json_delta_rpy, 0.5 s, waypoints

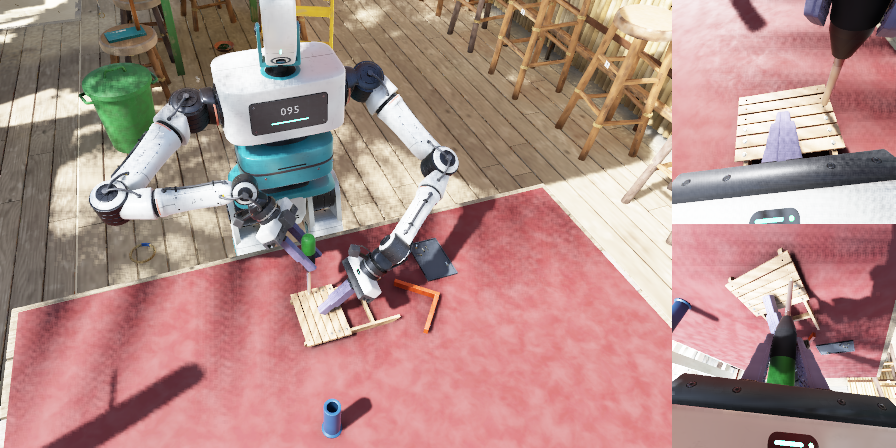R 414 -24 177, 37 52 -77, -82 57 -1, 35. L 476 -14 40, 0 -72 -69, -100 0 -1, 0. Base. Camera 1231 -249 1186, -66 23 -72, 32 95 1

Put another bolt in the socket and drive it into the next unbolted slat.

{"right": {"position": {"x": 0.2, "y": -0.6, "z": -2.9}, "grip": 0.00}, "left": {"position": {"x": -2.6, "y": 3.0, "z": -10.7}, "rotation": {"roll": 1.2, "pitch": 0.6, "yaw": -0.2}}, "base": {"forward": -0.2, "left": 0.0, "turn_left": 0.0}}
